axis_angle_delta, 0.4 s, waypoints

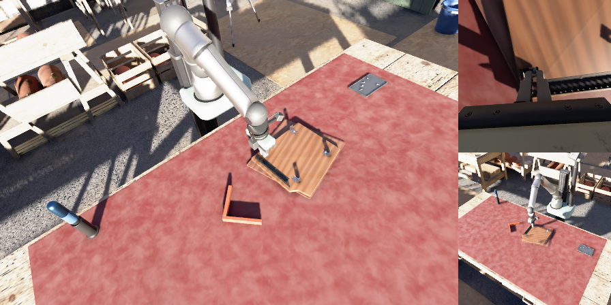R 520 -52 35, 0 11 -99, 100 0 0, 6. Base. Camera 1001 -423 808, -57 27 -77, 58 80 -15

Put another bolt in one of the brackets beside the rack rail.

position: 0.0 0.1 0.1; rotation: 0.98 0.20 -0.03 0.5; gripper: 2.1
